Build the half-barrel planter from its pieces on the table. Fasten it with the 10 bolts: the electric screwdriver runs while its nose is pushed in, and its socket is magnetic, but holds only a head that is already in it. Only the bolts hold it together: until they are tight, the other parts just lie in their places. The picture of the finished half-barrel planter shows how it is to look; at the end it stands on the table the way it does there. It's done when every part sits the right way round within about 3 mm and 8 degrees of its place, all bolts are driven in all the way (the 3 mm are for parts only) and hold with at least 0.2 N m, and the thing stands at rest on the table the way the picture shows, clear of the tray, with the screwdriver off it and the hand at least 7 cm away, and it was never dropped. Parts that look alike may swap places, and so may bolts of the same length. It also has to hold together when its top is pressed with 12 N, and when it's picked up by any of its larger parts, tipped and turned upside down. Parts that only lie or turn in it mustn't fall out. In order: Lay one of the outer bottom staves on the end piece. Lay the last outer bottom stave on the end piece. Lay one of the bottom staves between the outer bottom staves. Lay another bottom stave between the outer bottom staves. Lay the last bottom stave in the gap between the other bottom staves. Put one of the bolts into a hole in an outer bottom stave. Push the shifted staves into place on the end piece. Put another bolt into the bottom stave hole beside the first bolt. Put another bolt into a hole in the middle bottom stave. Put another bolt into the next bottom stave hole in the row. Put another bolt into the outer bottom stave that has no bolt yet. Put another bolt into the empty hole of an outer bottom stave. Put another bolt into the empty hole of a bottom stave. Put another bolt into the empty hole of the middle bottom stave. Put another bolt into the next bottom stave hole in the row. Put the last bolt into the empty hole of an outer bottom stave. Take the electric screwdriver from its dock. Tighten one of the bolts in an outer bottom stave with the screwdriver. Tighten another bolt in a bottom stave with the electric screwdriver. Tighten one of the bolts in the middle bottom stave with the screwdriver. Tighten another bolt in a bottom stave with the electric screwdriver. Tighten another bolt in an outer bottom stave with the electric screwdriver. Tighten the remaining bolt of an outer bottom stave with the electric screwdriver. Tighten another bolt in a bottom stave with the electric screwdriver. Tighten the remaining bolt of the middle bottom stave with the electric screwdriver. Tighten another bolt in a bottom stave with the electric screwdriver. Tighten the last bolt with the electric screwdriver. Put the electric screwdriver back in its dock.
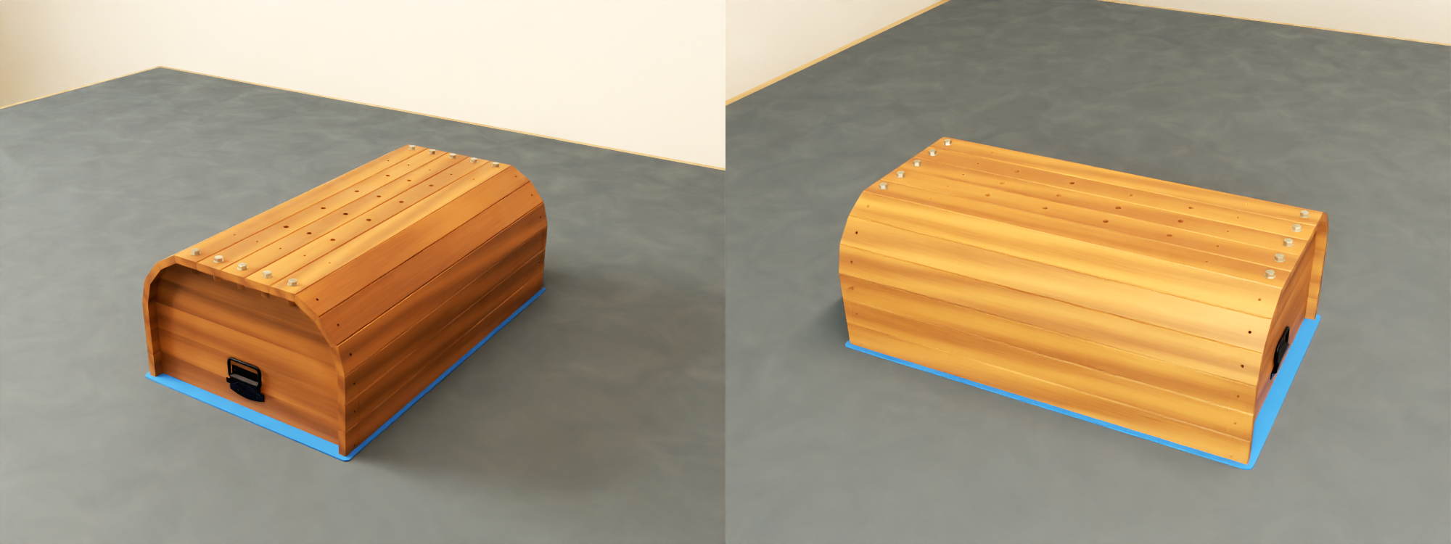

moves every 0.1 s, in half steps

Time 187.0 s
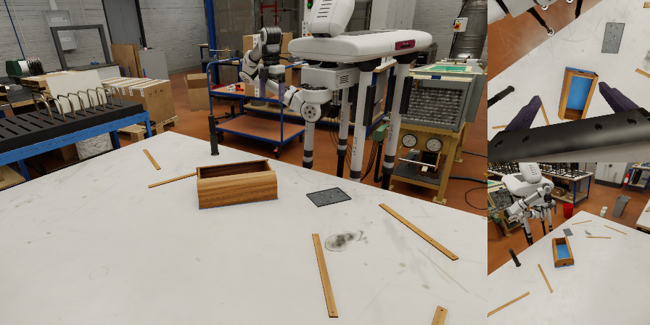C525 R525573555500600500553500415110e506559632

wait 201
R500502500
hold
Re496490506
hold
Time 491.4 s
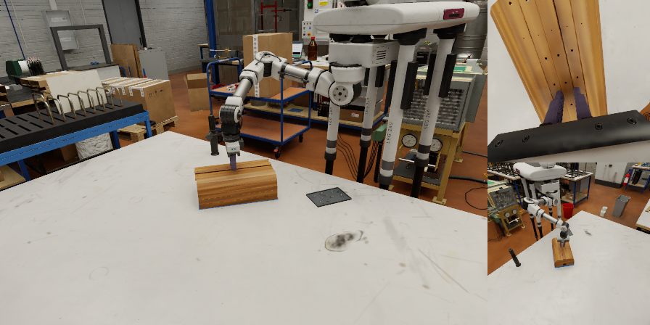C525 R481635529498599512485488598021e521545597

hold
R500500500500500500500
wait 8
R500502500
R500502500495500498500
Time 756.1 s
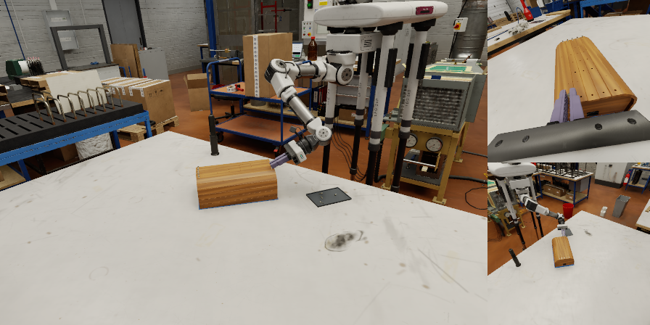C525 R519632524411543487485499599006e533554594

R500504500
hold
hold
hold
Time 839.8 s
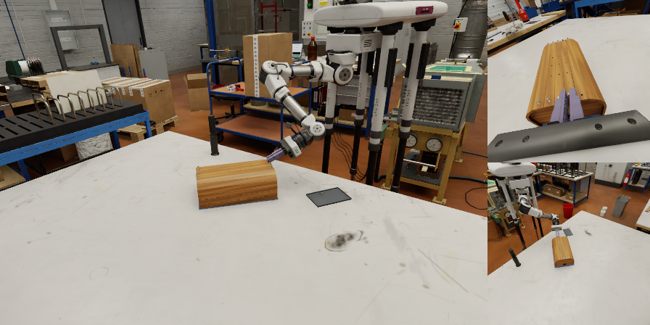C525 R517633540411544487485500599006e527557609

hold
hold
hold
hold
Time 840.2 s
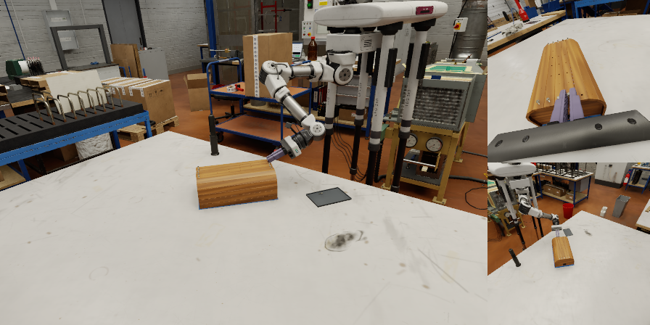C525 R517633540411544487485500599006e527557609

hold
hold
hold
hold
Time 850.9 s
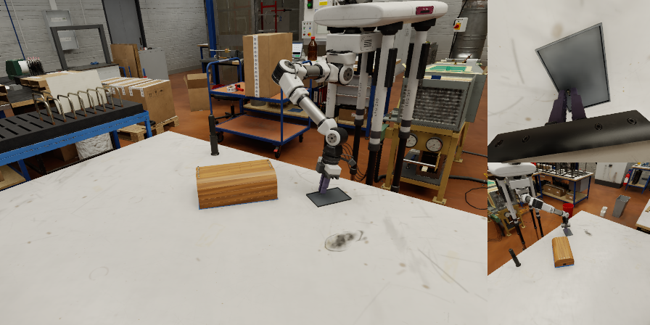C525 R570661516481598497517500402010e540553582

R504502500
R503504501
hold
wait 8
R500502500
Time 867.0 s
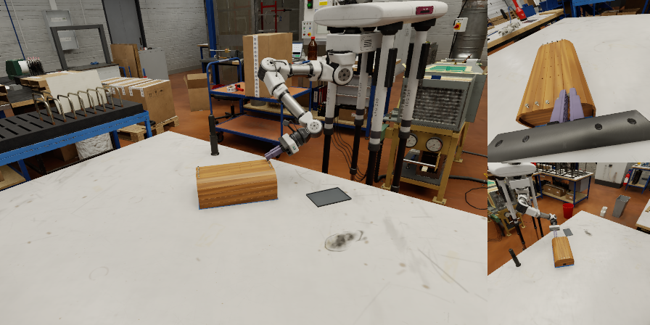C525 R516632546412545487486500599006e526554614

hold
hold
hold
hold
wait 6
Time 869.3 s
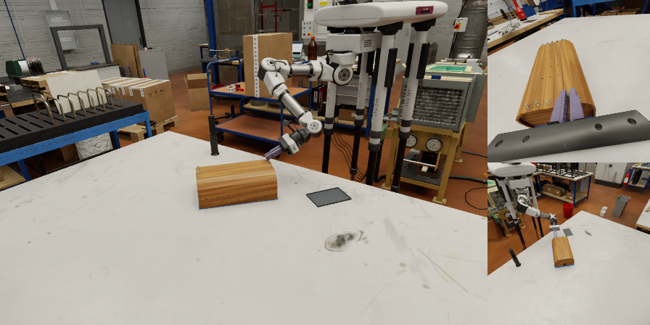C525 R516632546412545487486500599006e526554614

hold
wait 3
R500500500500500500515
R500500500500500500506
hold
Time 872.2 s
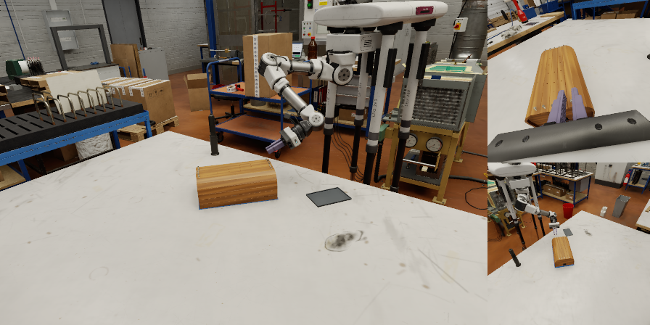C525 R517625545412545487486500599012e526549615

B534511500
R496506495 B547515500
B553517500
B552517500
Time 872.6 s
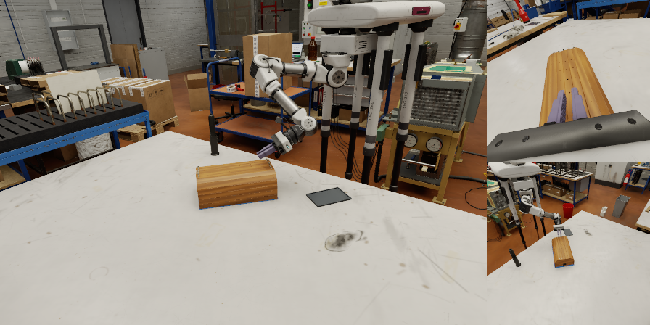C525 R505625531412545487486500599012e515549601

B545515500
B532511500
B516505500
hold
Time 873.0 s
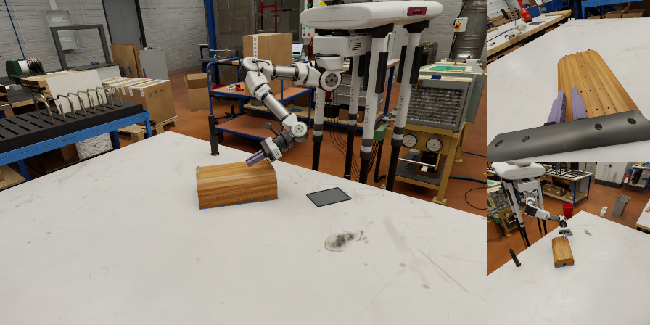C525 R495626519412545488486499599012e505549589

hold
hold
hold
hold
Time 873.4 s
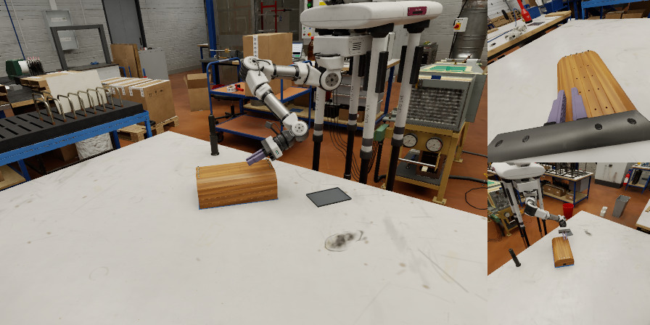C525 R496625520412545487486500599012e506549590

hold
hold
hold
hold
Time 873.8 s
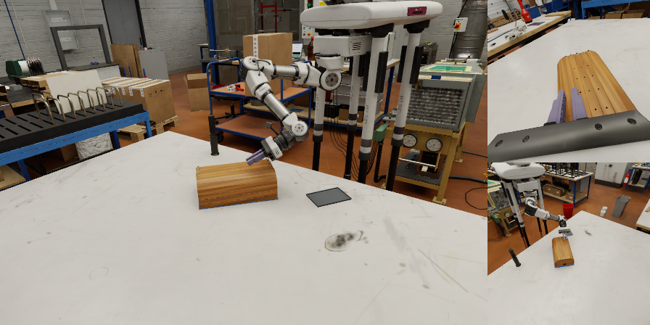C525 R496625520412545487486500599012e505549590

hold
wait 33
R499496503500500500540
R495486513500500496500
R488474530500500491500
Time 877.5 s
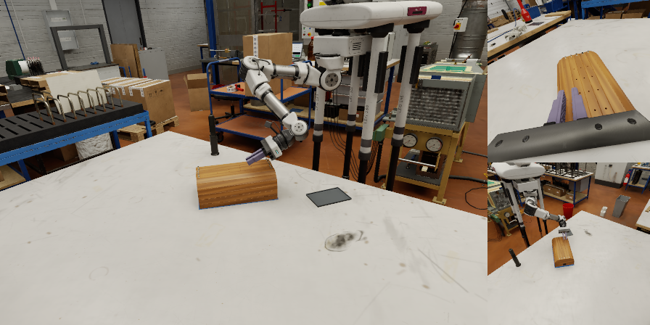C525 R496624521412546487486500599019e505548591

R482462555502500486500
R476454574504500480500
R470454590506500475500e514454647
R467458596504500471500e521480668
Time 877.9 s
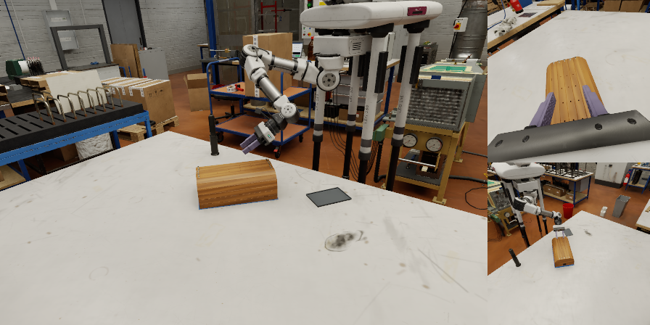C525 R491615535419558489486499599052e506538614

R465464602504500471500e534504675
R466466603504500471500e548508663
R467470605504500471500e558518652
R467470605504500471500
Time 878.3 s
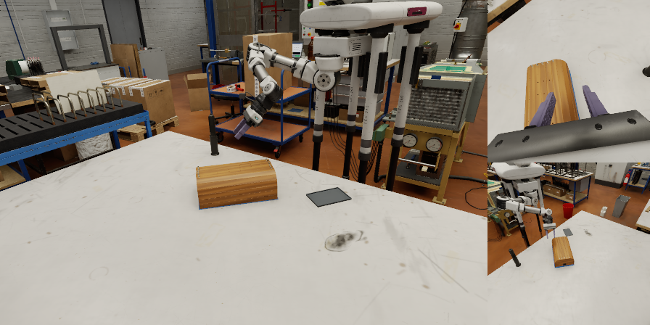C525 R484608556433573491485499599052e515539648

R466474608504500471500
R466474608504500471500
R467478607503500470500
R467480607505500469500
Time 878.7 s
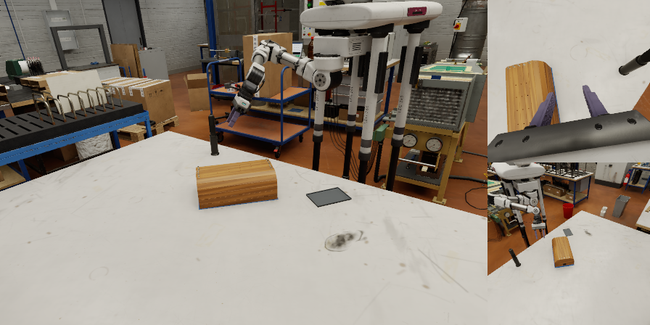C525 R477603578450586493485500599052e531538668

R467482607506500471500
R467484607506500471500
R467486607505500469500
R468488609505500469500
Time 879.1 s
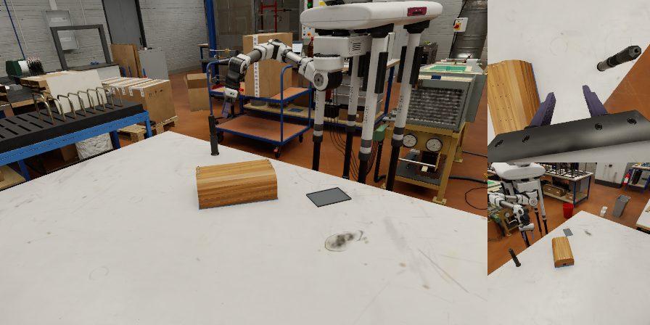C525 R470600601469595496485500599052e540538677

R468492609506500471500
R469498606506500471500
R472502594505500473500
R476508578505500478500
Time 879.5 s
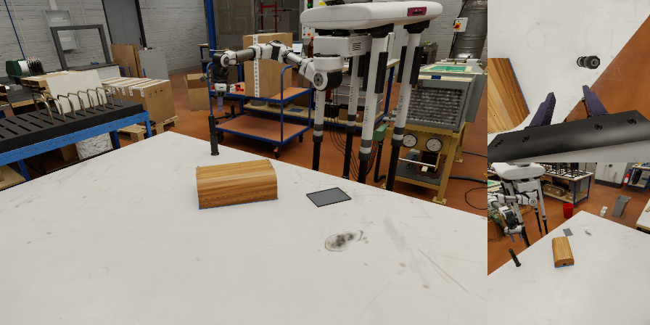C525 R464599622490599498485500599052e541540678

R481514558504500485500
R489516541502500490500
R494512525501500493500
R496508515
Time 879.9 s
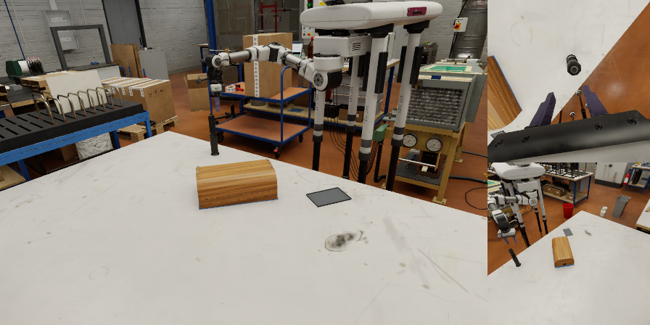C525 R461602631499600500485500599052e540542678

hold
R498502505502500499500
R499500503
hold
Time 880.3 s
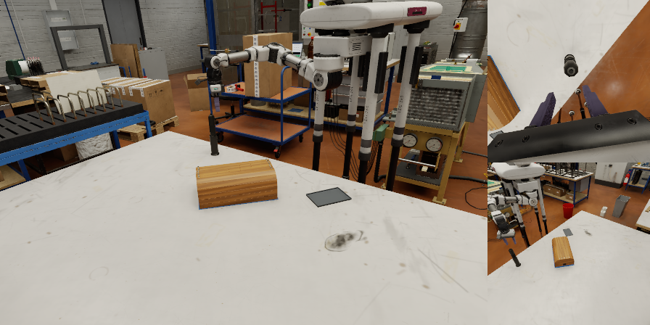C525 R461602633500600500485500599052e539542678

hold
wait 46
R498500501500502500500
R487502502500506500500
R476506505500512500500
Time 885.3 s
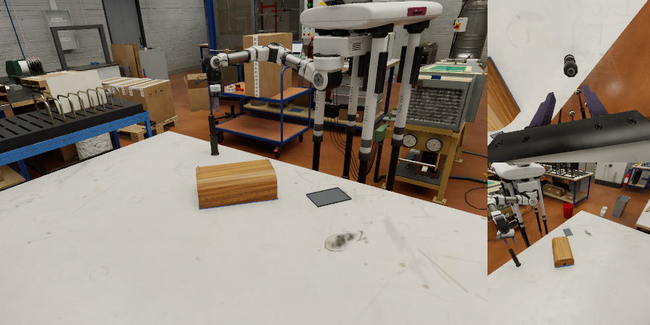C525 R460602633500600500487500599052e539542677

R463512507500516500500
R461518510500518500500
R468534507500514500500
R482550504500510500500
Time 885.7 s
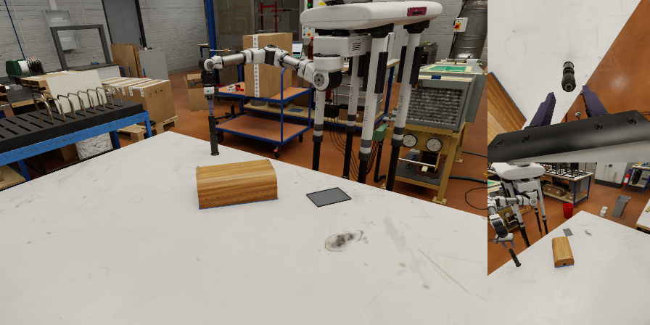C525 R453606634500600500498500600052e534545674

R494564501
R498568501
R500570500
R500564500
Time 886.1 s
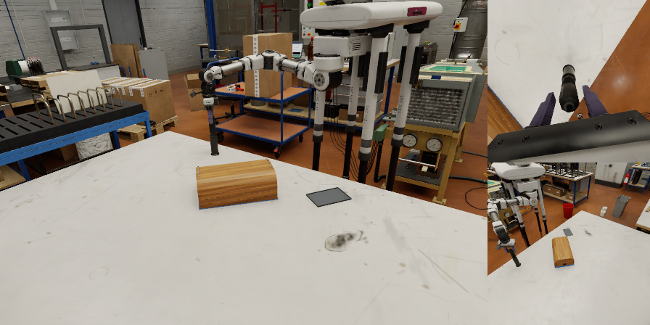C525 R452620635500600500500500600052e532552674

R500548500
R500530500
R500516500
R500510500
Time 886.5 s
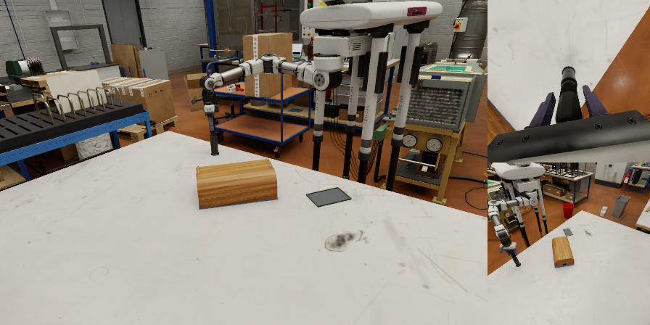C525 R452627635500600500500500600052e532555675

R500506500
R500506500
R500504500500500500460
R500504500500500500460
R500504500500500500460
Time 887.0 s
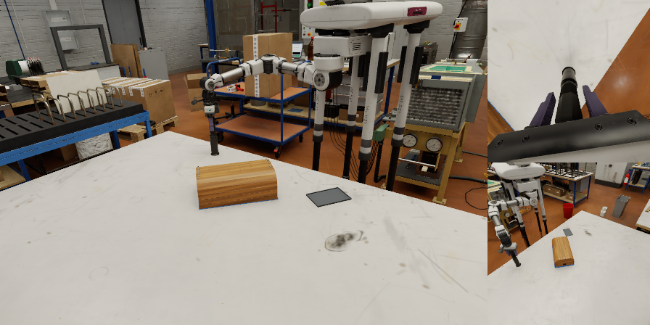C525 R452628634500600500500500600052e532556675

hold
hold
R500504500500500500463
hold
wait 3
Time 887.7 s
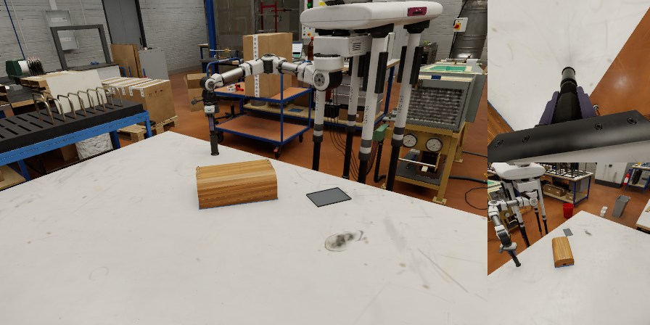C525 R452628635500600501500499600031e532556675

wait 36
R502502499
R501488497
R501468497
R499436498
R500412500
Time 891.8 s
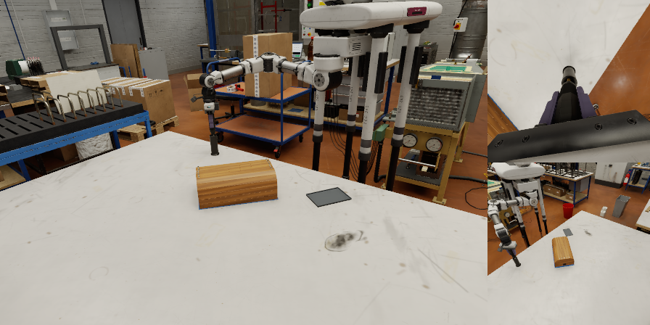C525 R452622634500600500500500600031e532552675

R500404500e505462497
R501406502
R501412502
R504420498
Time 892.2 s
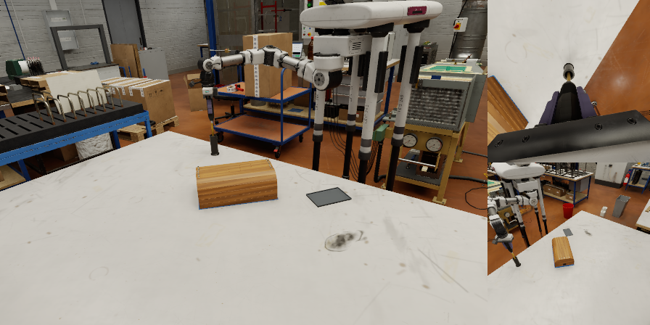C525 R452603634500600500500500600031e534544674

R511442486
R524466471
R541484447500498500500
R556494428500496500500
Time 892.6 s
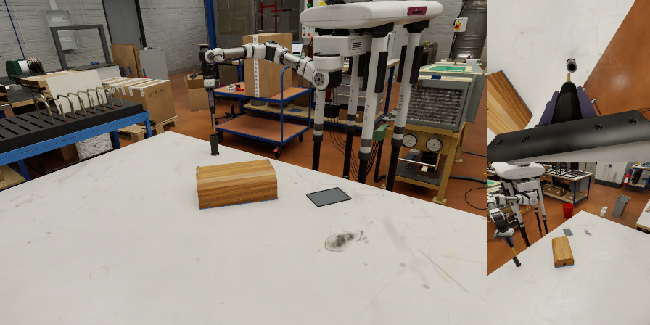C525 R457595629500600500500500600031e535539674

R566500417500496500500
R569500413499496498500
R569500413499496498500
R568498411499496498500
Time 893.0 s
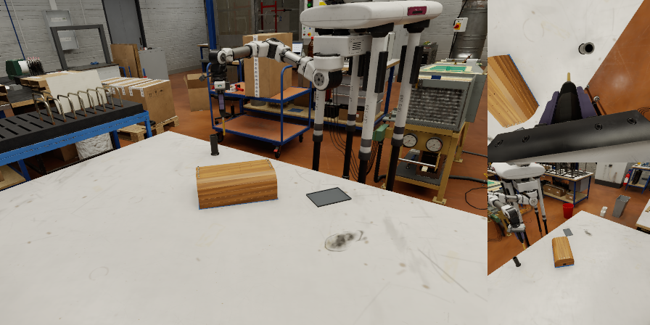C525 R470595611500600500496500600031e536536673

R569498413500496500500
R569500413500494500500e477516485
R569500413
R568502411499494498500e467510474
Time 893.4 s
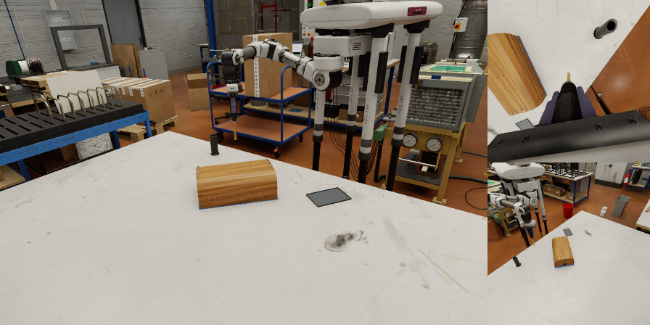C525 R485595593500600501493499600031e533537670

R570500410
R572500410500494500500
R569500413
R569498413499496498500e454516447
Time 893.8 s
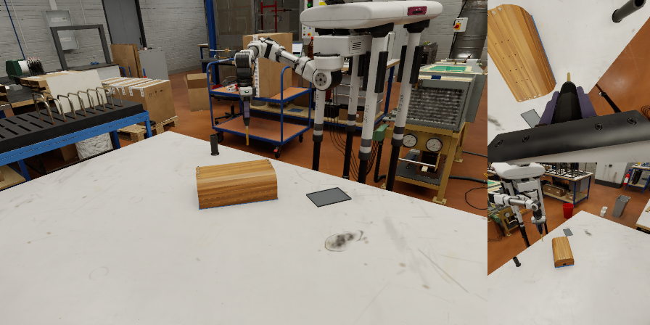C525 R499596575499600501490499599031e526534661

R569498413499496498500e449526440
R566500412497494499500
R562500417
R559500425500496500500
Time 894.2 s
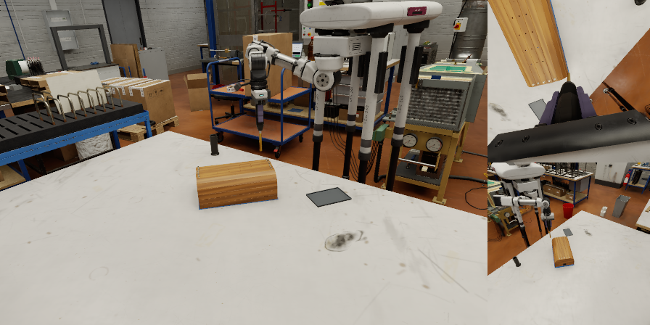C525 R513596557500600500487500599031e516536647

R547500441
R533500457
R521498474
R512498483
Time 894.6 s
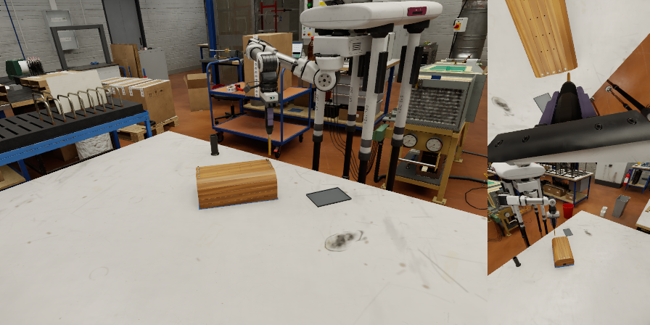C525 R520596547500600501486499599031e513533637

R506498490e491512491
R504498494
Re493516499
hold
